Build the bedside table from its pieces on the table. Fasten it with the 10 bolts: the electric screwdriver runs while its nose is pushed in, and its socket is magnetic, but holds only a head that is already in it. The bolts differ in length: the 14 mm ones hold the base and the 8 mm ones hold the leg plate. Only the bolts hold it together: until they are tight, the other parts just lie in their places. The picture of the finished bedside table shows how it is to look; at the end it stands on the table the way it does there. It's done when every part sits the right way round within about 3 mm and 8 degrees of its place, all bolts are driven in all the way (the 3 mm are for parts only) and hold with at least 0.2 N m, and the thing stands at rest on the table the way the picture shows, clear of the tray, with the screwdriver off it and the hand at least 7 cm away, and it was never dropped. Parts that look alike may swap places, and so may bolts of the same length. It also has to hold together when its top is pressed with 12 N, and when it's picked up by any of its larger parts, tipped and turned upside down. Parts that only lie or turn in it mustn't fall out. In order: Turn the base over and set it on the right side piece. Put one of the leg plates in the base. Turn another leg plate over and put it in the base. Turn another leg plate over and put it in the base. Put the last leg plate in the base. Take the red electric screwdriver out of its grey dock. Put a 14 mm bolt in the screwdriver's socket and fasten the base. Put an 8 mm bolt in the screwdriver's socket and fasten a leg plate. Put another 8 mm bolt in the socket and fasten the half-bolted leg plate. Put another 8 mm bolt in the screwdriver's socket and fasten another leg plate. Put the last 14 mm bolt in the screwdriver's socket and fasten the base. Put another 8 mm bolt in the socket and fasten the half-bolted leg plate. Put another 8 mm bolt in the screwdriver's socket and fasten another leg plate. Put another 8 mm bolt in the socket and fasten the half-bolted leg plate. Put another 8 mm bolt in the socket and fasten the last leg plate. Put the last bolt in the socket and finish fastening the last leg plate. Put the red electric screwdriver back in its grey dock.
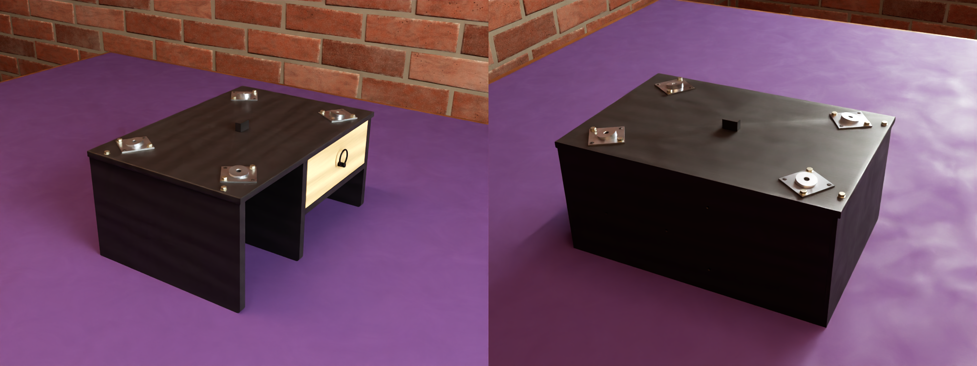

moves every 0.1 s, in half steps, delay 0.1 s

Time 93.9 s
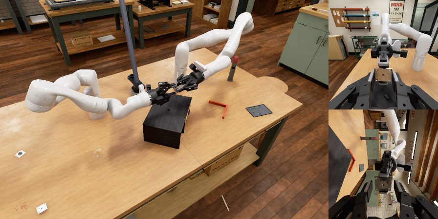C542 R517663473587505549506400499041e393619398 L525657474417518448447500585036e627610573

R500500500500500500490
R500500500500500500490
R500500500500500500490
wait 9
Re558412545
hold
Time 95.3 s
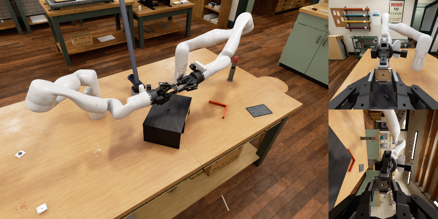C542 R517664473587505549506400499036e395615400 L525657474417519448447500585036e626609573

hold
R502500499
hold
hold
hold
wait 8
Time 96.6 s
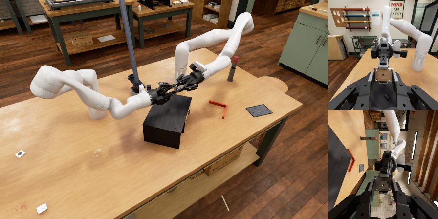C542 R517663473587505549506400499036e400608403 L525657474417518448447500585036e627610573

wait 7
L500500500500500500516
hold
hold
hold
hold
L511498507
